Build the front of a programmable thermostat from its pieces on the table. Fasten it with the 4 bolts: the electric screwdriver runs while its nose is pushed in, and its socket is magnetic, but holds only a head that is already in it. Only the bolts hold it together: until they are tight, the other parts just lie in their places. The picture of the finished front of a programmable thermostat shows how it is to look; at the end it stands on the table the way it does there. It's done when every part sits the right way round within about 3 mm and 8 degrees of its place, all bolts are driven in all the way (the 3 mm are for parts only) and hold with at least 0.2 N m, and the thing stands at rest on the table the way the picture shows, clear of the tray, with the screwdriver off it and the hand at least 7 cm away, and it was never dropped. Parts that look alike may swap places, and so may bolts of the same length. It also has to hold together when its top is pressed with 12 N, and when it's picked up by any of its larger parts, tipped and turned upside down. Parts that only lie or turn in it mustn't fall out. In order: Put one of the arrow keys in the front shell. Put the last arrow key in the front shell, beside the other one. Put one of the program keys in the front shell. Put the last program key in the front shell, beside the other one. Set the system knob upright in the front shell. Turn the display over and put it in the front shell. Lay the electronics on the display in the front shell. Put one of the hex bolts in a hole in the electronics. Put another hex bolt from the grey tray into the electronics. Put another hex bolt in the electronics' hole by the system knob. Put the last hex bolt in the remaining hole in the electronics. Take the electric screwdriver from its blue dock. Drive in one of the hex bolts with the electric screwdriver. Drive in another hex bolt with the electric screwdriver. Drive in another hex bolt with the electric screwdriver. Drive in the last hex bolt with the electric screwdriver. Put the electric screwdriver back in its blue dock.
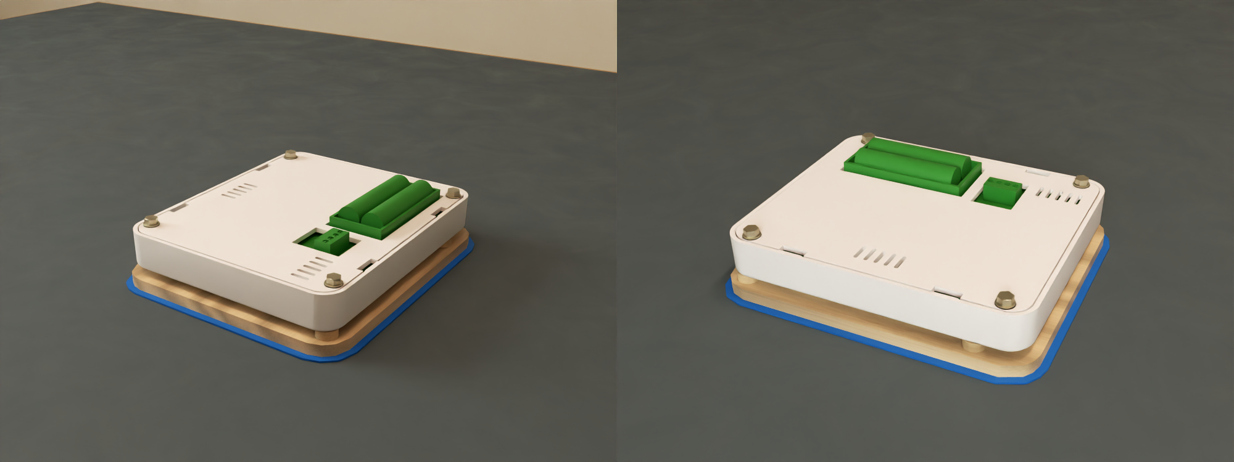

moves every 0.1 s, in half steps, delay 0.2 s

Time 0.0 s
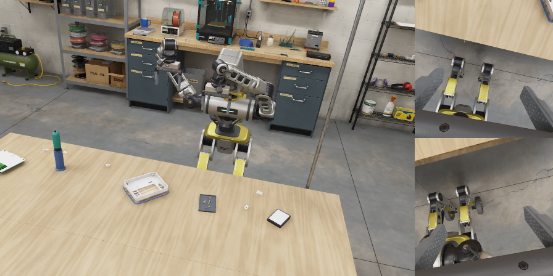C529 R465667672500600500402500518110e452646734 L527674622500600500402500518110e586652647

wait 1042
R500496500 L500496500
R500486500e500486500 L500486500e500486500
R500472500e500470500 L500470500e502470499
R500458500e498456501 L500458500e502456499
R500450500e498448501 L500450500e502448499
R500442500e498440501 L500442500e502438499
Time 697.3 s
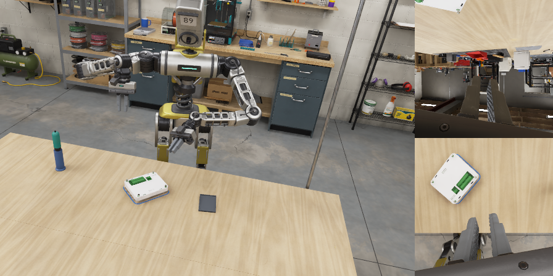C529 R416674597502598482400503506023e367646650 L484704574459540418587490452012e576682636

R398534505507540495500e475470577 L556476521543466547500
R397536507509542494506 L557482522545464547500
R396532505507542495500e488472557 L555476519540460546500
R396538503507542497505 L554482521540458546500
R397538501507542497500 L554480521540456544500
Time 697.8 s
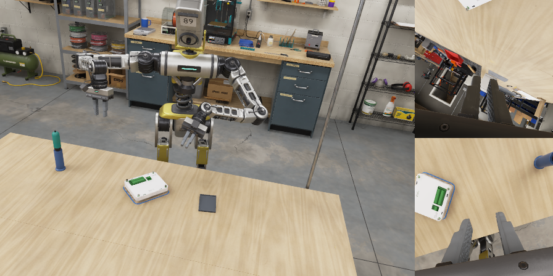C529 R389683598501599489410506543040e361640668 L498699579465554424590542489012e584684643

R397536501507542497506 L554478521540454544500
R396536503508540499500 L554480521539454543500
R398534503508540499505 L552478522538452541500
R403534500506540500500 L552478522537450539500
R410536502507538501503 L554480521537446537500
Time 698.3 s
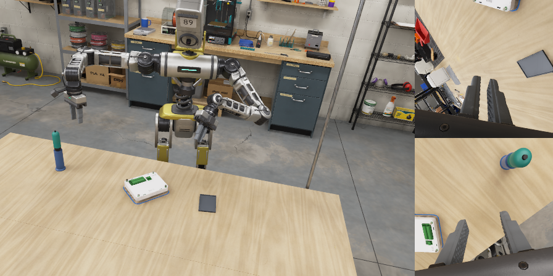C529 R362693598501600496433504574051e360638672 L513693585472568432560568543012e588686648

R425534502505532502500 L556480521534444536500
R443532504504524500500 L558478520533444534500
R467524503503514501500 L557476522532442532500
R486516502501506502500 L555478523532440532500
R496508500 L555480523530440531500e520476501
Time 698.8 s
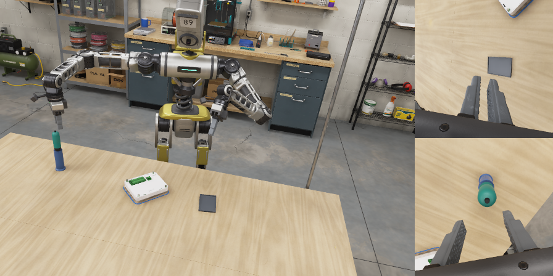C529 R347700599501600500451500587054e361641669 L526687591479578442511561578012e590686651

L557480522528438527500e544450502
R502500499500500500500 L558476522528436526500e550438501
L557476522528434526500e550436506
L557476524527434524500e550434512
L558476526525434520500e549430519
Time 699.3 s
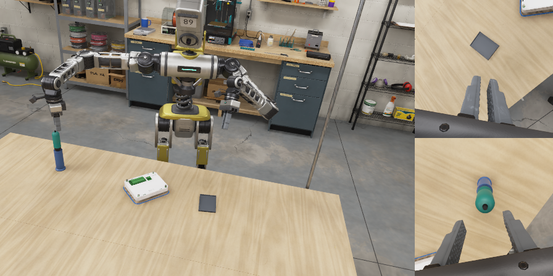C529 R346701599500600500451500587054e361641669 L541682597487588454450534580012e599675652

L558476526523432519500e544430523
L555474523522430517500e538430525
L554474521519430516500e534432525
L553474519519430514500e528434527
L549476521517436510500e521446526
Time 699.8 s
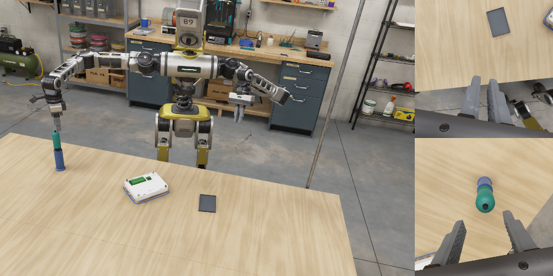C529 R346702599500600500451500587054e361641669 L558675604497595469405507532012e611656658

L542478520514444507500e516452524
L532488515511458506500
L521492509506472504500
L510496504503486501500
L503498503
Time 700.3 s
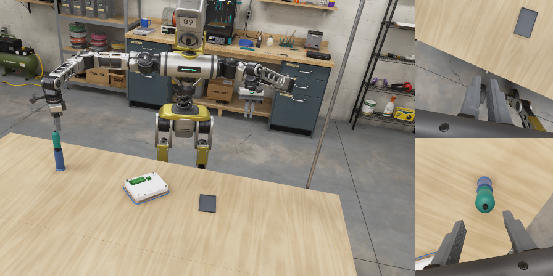C529 R346701599500600500451500587054e361641669 L566670608501598479400500494012e614647663

hold
L500500500500500500500
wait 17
R496504500
R491510499
R487524499
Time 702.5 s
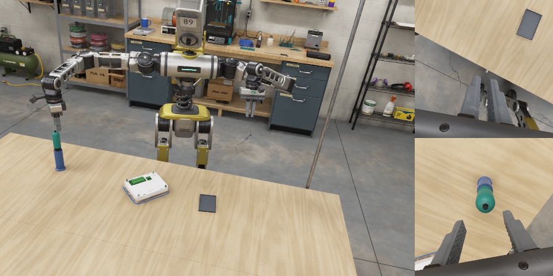C529 R346701599500600500451500587054e361641669 L567670608502598479400500491012e615647663

R484540498
R488554496
R492564497
R497566499
R500562500
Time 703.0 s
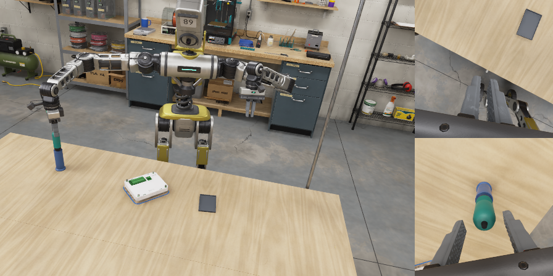C529 R343715598500600500451500587054e361644666 L567670608502598479400500491012e615647663

R500550500
R500540500
R500526500
R500516500
R500508500
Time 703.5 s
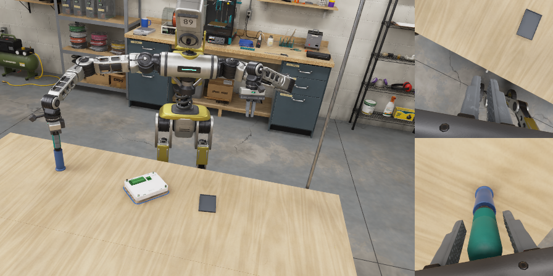C529 R343726598500600500451500587054e362648664 L567670608502598479400500491012e615647663

hold
hold
R500498500498500501460
R500498500498500501460
R500500500500500500463
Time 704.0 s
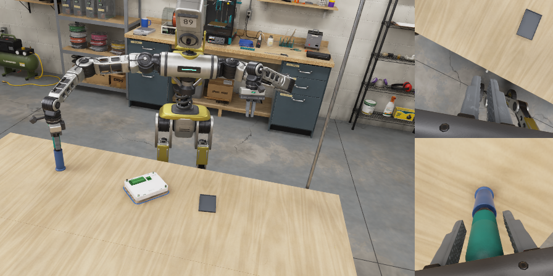C529 R343726598500600500451500587037e362648664 L567670608502598479400500491012e615647663

hold
hold
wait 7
R501494497
R499486498
R499468498
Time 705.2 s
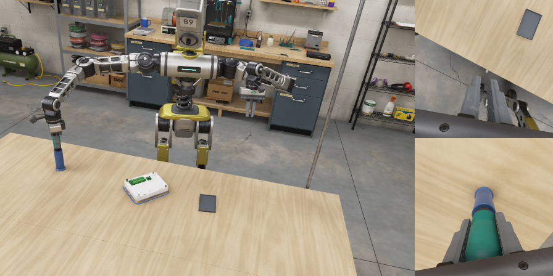C529 R343726598500600500451500587034e362649664 L567670608502598479400500491012e615647663

R497452499
R496438502
R497428503502500499500
R499418503 L500500500
R503418501
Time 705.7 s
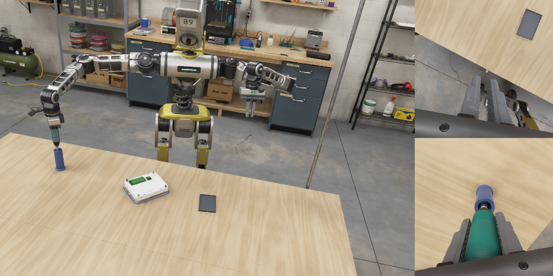C529 R342713598500600500451500587034e361644666 L567670608502598479400500491012e615647663

R516428496500494500500
R534444488500488500500
R557466481500482500500
R577486477500476500500
R591500474500470500500
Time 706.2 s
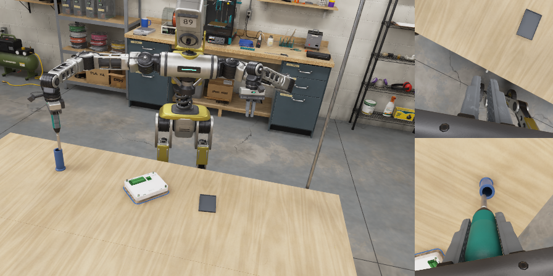C529 R349697596500600500445500583034e361642667 L567670608502598479400500491012e615647663

R600506470500466500500
R602510469500464500500
R601510468499464498500
R601512468499466498500
R603510467500466500500e523530445
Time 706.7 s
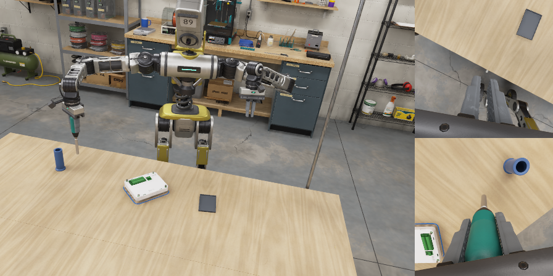C529 R375699588500600500422500562034e363648659 L567670608502598479400500491012e615647663

R606510468500464500500
R606510468499464498500
R604512469502466499500
R601512466500466500500
R600512464500466500500
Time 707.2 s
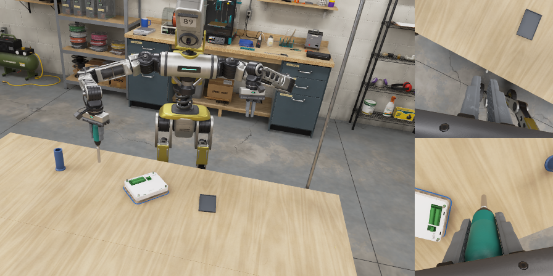C529 R405702579500600501405500531034e371657644 L567670608502598479400500491012e615647663

R598514469499466498500
R584516473499470498500
R568522477500476500500
R547524483500484500500
R531524492498490501500e516506487
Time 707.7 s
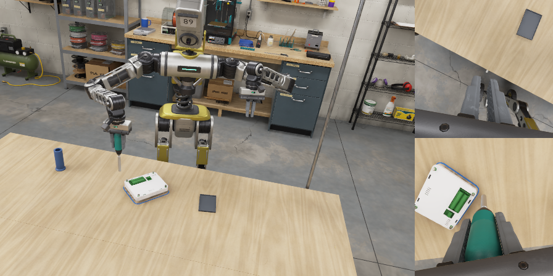C529 R426707572500600501400500507034e385664630 L567670608502598479400500491012e615647663

R514520498497494499500
R504512500
R499506503
hold
hold
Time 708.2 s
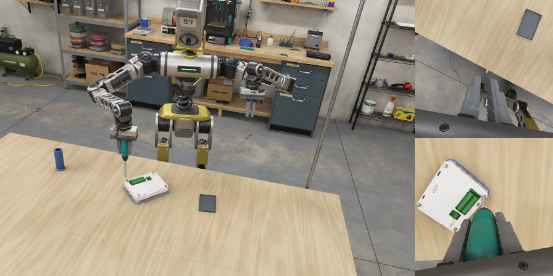C529 R430712571500600500400500502034e387665628 L567670608502598479400500491012e615647663

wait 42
R503502501
R504508505
R504514509
R502516510
R500516506
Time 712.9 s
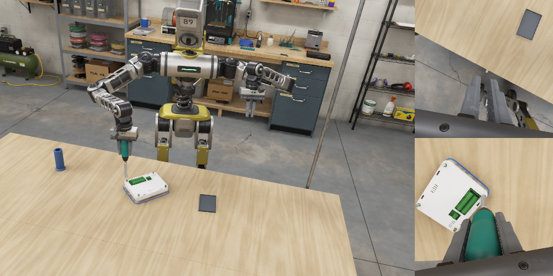C529 R430714572500600500400500502034e387666629 L567670608502598479400500491012e615647663

R501512502
R500508500
R500506500
R500506500
R500508500501500502500
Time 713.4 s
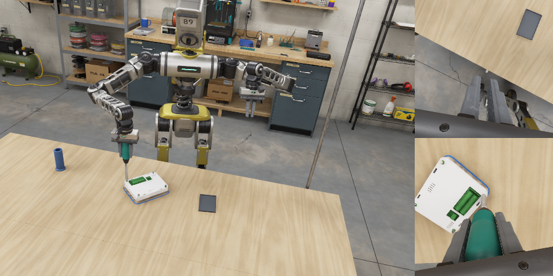C529 R431716573501600500400501502034e386667630 L567670608502598479400500491012e615647663

R500510500
R500510500
R500512500
R500512500
R498512501
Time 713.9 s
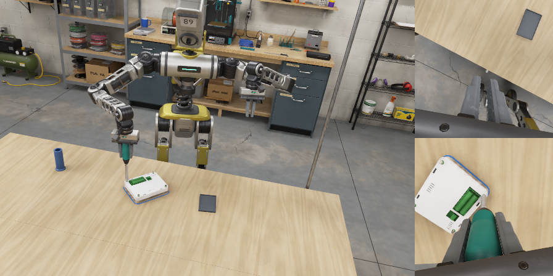C529 R431717572500600500400500502034e387668629 L567670608502598479400500491012e615647663

R498510501500500500500
hold
R500510500
hold
hold
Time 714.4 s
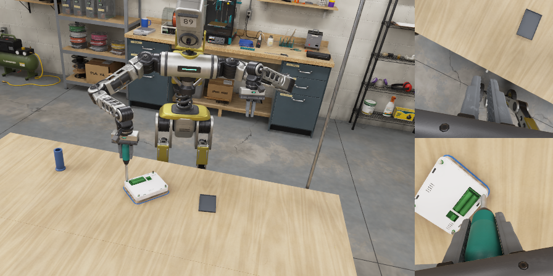C529 R431718572500600500400500502033e387668629 L567670608502598479400500491012e615647663

hold
R500510500
hold
hold
hold
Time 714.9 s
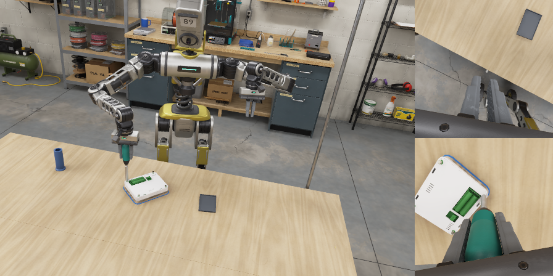C529 R431718572500600501400500502033e387668629 L567670608502598479400500491012e615647663

R498508501
hold
R498510501
hold
hold
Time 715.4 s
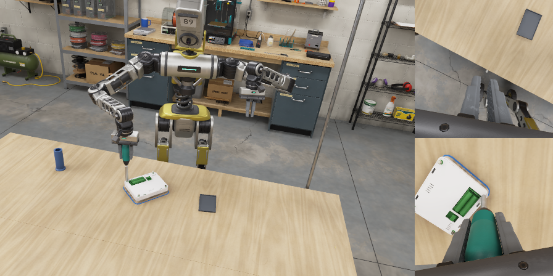C529 R431719572500600500400500502033e387668630 L567670608502598479400500491012e615647663

hold
hold
R500510500
hold
R500510500
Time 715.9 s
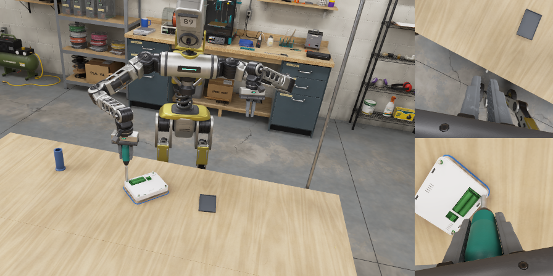C529 R431719572500600500400500502033e387668630 L567670608502598479400500491012e615647663

R498510501
hold
R500510500
R500510500
R500510500
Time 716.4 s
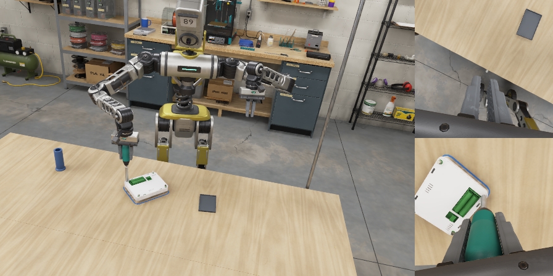C529 R431719572500600500400500502033e387668630 L567670608502598479400500491012e615647663

hold
R500510500
hold
hold
R500510500
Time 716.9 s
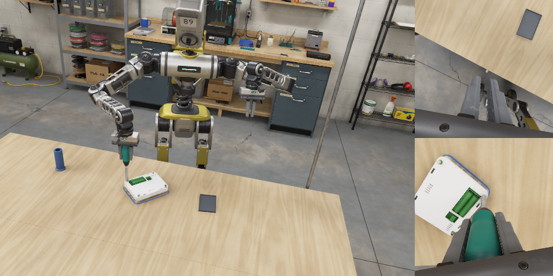C529 R431720572500600501400500502033e387669629 L567670608502598479400500491012e615647663

R498510501
hold
hold
hold
hold
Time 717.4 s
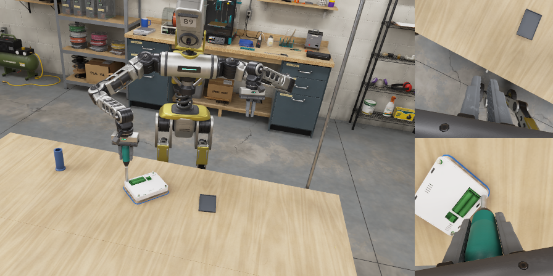C529 R431720572500600500400500502034e387669630 L567670608502598479400500491012e615647663

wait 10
R500506500
R500500500
R500496500
R500492500
R500488500
R500482500
R500482500
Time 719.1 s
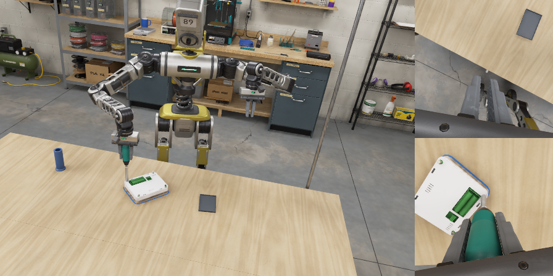C529 R431719572500600501400500502034e387668630 L567670608502598479400500491012e615647663

R501490502
hold
R500498500
hold
hold
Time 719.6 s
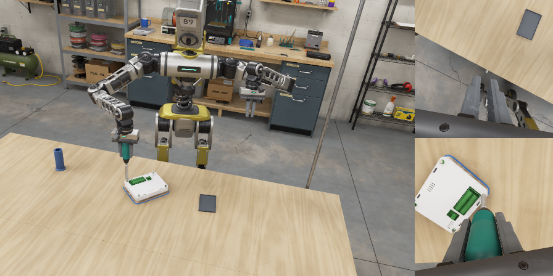C529 R431716572500600500400500502034e387668629 L567670608502598479400500491012e615647663

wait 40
R502492499
R510486498
R524482497
R543482494
R561484490
R577486488
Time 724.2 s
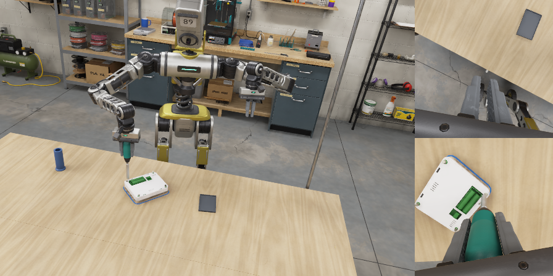C529 R434714572500600500400500502034e390667627 L567670608502598479400500491012e615647663

R592490487
R598492486e570498459
R600494485
R595494485
R584496488
